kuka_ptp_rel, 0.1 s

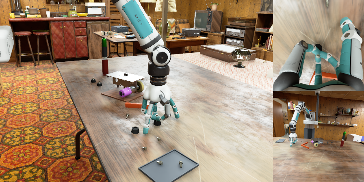R joints 14 63 84 0 33 -124, 631 -141 17, 0 0 -100, -34 94 0, 0, tips 0 -6 132, 90 -29 145, 5 6 131, -6 8 132, -89 -29 145. Torso joints 755. Base. Camera 230 -858 437, 38 86 -35, 92 -40 0

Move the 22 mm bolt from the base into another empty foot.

PTP_REL {A1 0.07, A2 0.05, A3 -0.16, A4 0.00, A5 0.11, A6 -0.07}
